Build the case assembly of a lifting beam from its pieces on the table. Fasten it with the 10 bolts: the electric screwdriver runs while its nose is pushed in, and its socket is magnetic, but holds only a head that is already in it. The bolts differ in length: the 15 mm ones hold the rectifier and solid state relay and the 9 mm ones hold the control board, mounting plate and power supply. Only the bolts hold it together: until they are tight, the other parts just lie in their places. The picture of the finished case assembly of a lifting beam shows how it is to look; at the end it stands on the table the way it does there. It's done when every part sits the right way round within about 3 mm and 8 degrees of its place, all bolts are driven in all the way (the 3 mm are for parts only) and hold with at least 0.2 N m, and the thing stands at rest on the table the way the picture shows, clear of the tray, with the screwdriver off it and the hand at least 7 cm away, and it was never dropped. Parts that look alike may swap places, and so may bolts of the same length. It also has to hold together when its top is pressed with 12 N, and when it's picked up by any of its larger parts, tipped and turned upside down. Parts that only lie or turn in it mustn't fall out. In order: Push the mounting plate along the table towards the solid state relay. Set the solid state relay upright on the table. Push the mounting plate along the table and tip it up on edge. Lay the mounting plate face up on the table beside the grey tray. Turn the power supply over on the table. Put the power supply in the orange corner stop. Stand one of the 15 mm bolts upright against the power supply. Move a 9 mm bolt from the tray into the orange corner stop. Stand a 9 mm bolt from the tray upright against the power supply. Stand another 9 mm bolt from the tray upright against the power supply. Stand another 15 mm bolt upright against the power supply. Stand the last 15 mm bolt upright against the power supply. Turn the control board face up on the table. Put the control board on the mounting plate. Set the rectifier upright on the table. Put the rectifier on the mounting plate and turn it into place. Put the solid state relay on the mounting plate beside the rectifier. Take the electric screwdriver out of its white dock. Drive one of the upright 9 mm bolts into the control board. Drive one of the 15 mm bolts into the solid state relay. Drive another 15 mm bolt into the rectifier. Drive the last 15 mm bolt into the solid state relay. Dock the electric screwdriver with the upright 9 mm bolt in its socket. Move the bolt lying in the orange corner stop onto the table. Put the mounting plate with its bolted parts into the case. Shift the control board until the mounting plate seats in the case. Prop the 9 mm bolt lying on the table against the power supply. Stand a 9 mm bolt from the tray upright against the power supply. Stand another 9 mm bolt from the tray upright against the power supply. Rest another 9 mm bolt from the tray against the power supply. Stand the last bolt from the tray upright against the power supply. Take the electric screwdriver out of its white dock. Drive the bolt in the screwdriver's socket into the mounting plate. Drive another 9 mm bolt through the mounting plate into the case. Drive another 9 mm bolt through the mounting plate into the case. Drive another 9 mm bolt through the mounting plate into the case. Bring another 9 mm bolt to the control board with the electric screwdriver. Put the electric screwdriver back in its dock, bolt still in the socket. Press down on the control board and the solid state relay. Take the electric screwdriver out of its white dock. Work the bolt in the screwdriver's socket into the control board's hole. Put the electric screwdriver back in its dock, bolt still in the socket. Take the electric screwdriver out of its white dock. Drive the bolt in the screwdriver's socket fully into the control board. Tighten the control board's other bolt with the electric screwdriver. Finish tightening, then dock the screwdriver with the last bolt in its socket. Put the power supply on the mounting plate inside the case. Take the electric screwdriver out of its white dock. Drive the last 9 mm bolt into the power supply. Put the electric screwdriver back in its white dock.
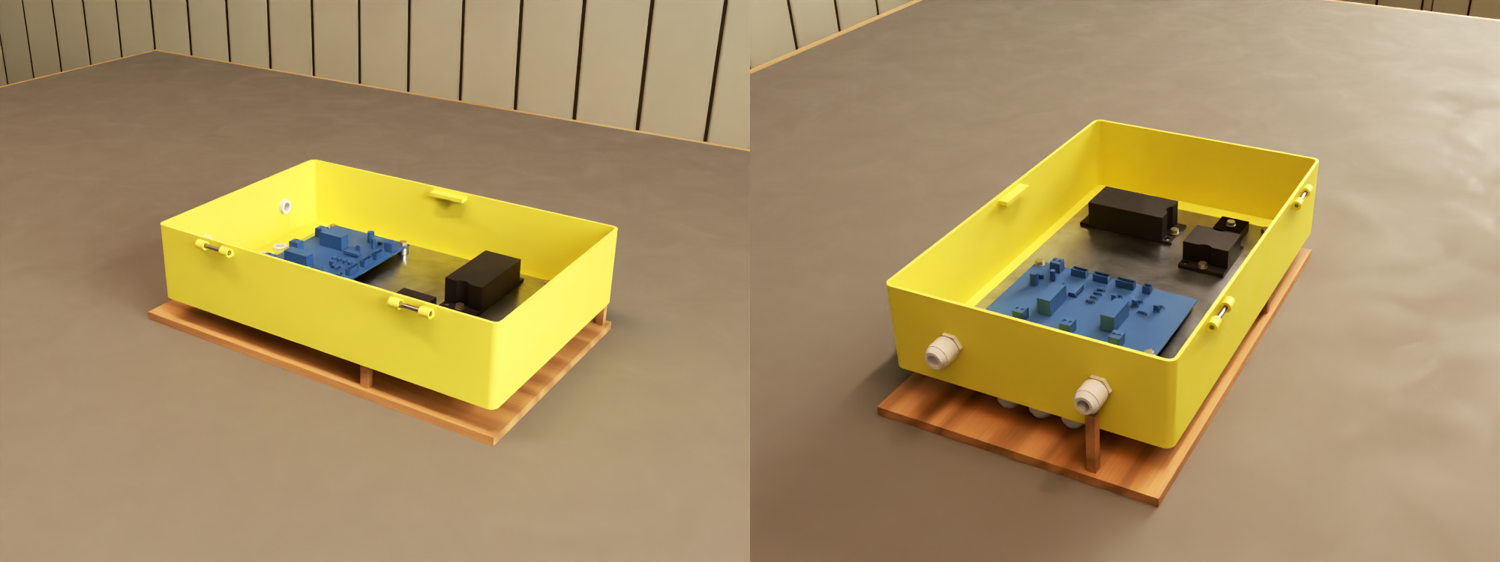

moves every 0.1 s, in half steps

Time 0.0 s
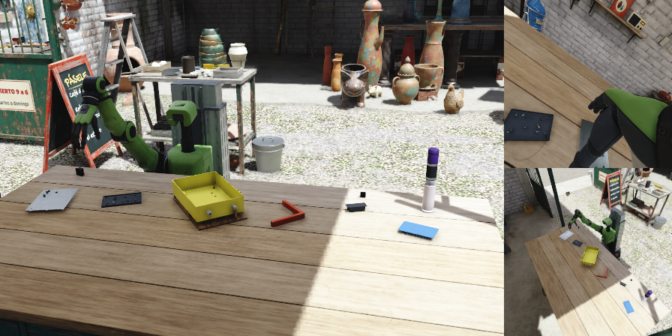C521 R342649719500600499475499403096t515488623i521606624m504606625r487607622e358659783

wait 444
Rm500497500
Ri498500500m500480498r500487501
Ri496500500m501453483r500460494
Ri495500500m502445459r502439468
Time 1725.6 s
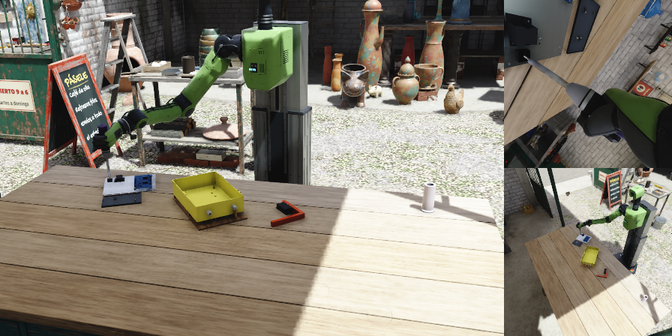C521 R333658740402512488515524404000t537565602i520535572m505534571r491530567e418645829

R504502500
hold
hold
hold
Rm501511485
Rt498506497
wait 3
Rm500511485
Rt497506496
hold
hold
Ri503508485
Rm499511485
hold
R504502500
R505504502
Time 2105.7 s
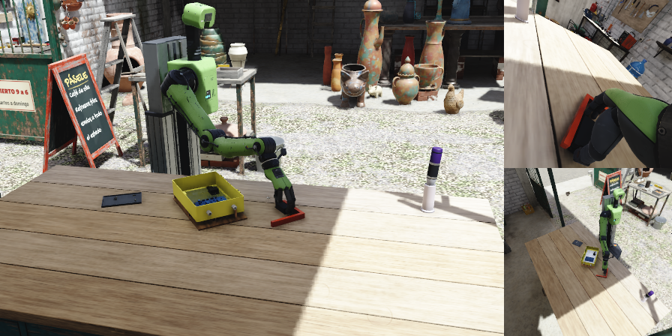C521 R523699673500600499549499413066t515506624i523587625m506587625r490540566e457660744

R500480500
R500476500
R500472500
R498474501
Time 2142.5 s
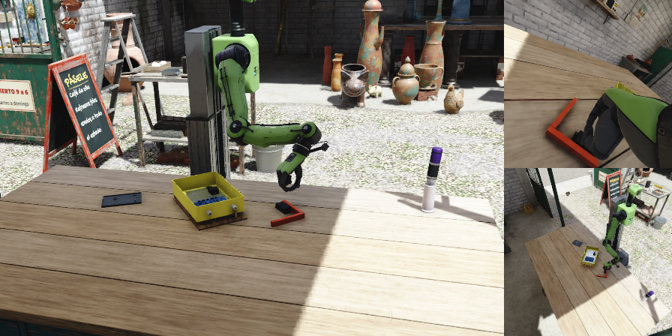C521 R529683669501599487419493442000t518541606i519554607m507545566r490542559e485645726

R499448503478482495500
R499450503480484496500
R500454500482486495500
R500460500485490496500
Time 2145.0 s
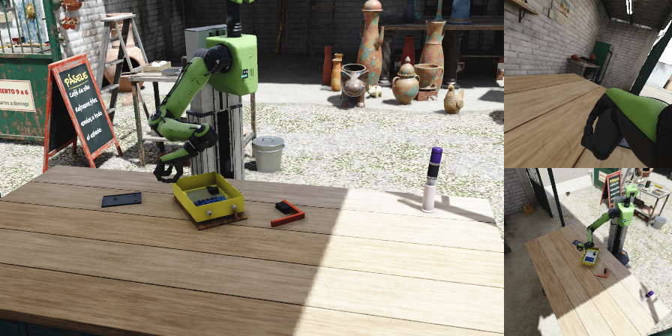C521 R415672665474591469404473499000t518541606i519554607m507545566r490542559e407638739

R506496499500498500500 B500500425
R514496498501496497500 B500500431
R521494497501494497500 B500500438
R524494495500494496500 B500500447
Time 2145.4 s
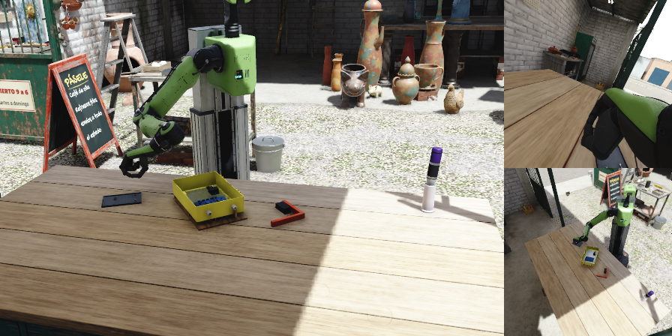C521 R384671679471592474405474516000t518541606i519554607m507545566r490542559e390638754

R529492491499492494500 B500500456
R533492485499490494500 B500500466
R536492483499488494500 B500500477
R540494481498488492500 B500500489
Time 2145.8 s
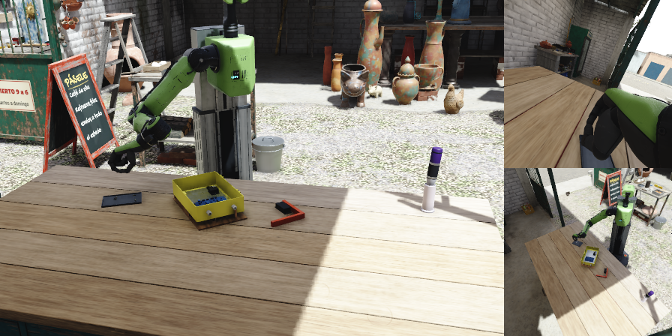C521 R375670686474593475404478519000t518541606i519554607m507545566r490542559e384639761

R540494481498488492500
R535494481499488494500
R524496486500492496500
R514498493500496496500
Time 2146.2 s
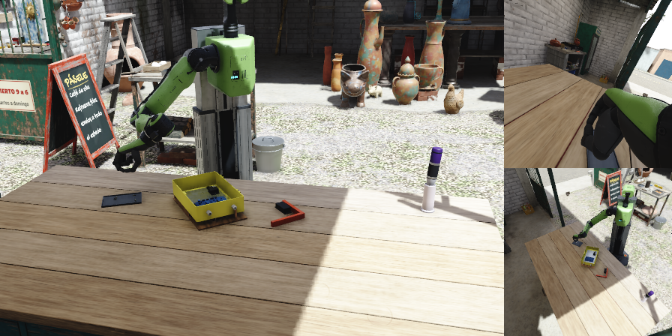C521 R382669683481594472402483512000t518541606i519554607m507545566r490542559e386641760

R505500497499498498500
hold
hold
hold
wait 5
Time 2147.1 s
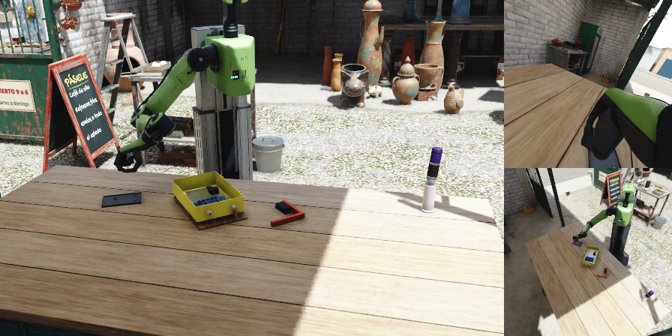C521 R382669682481594472402484511000t518541606i519554607m507545566r490542559e387641760

R505502497504494500500
R512506497508488498500
R520512495513482498500
R526516494514478498500
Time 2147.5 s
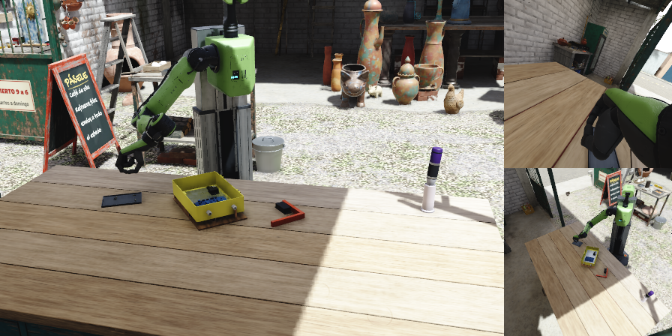C521 R385670682484596476401484503000t518541606i519554607m507545566r490542559e388642760

R530522493518474496500
R532526494519470498500
R536532496519468498500
R539538497518468496500
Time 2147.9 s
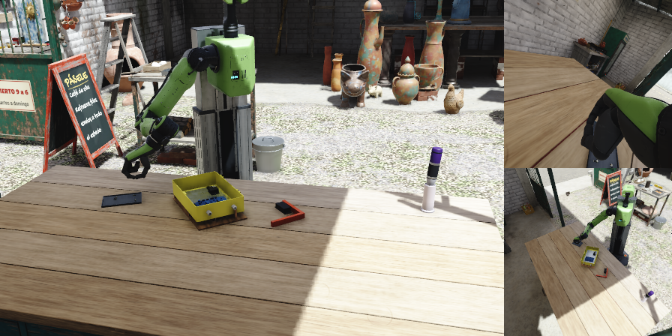C521 R391675681489598486403487481000t518541606i519554607m507545566r490542559e391645760

R538548500518470496500
R538558500515470495500
R534566502513472494500
R530570503510476493500
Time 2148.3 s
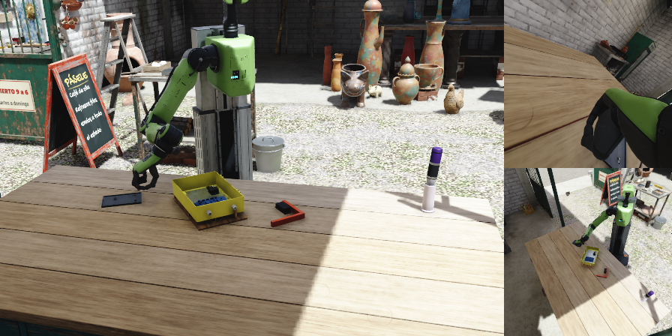C521 R399687682495600495409493460000t518541606i519554607m507545566r490542559e395650762

R521566503508482494500
R513558500504488494500
R506546499502494495500
R504536500500496496500
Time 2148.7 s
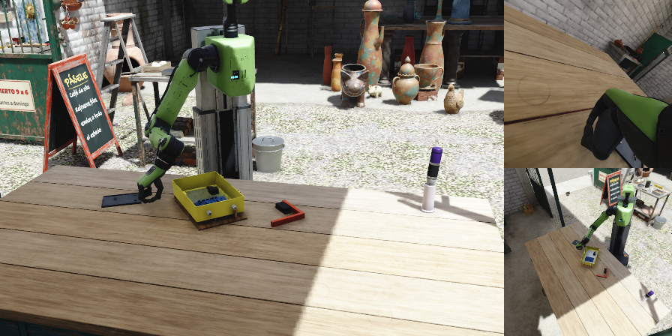C521 R402699682499600499413498451000t518541606i519554607m507545566r490542559e398654765

R503526501
R501520502
R500510500
R502504499500500500500
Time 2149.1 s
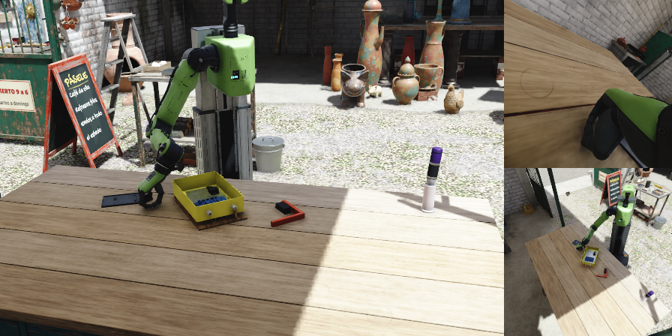C521 R402704682500600499413500450000t518541606i519554607m507545566r490542559e399655766

hold
hold
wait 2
R498502501
R496506502
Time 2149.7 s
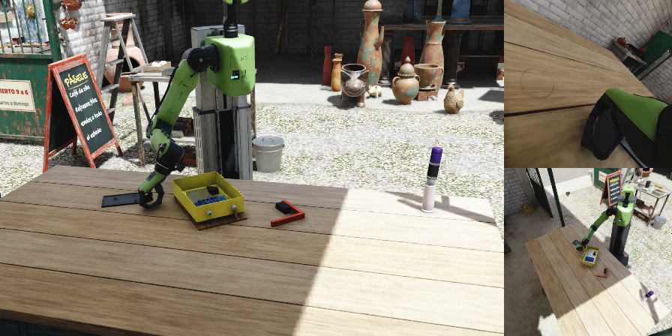C521 R402704682500600499414500450000t518541606i519554607m507545566r490542559e399655766

R496508502
R498508501500500500500
hold
hold
